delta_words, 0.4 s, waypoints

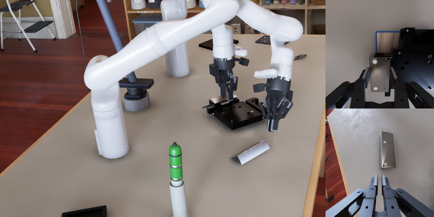R 260 789 1404, -26 79 -55, -58 33 75, 8. L 142 783 1659, 0 100 0, 41 0 -91, 44. Camera 851, -5 44 90, 99 12 0

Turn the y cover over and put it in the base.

R open 1 L right 3 up 6 near 5 close 4
